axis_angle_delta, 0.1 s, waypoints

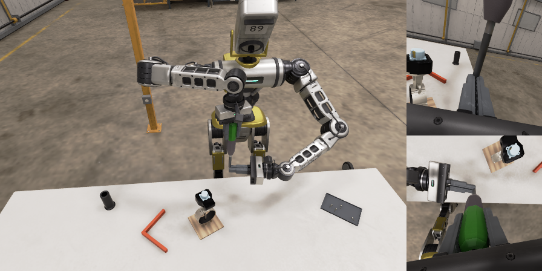R 379 -109 385, 1 0 -100, 26 -97 1, 30. L 383 -100 207, -17 -98 -4, -99 17 0, 1. Base. Camera 1019 -227 944, -76 2 -65, 5 100 -3

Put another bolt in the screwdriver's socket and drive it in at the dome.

right position: 0.1 0.0 0.1; rotation: 0.96 0.16 -0.23 0.1; gripper: 0.1
left position: 0.0 0.0 -0.1; rotation: 0.66 -0.67 -0.34 0.6; gripper: 1.5
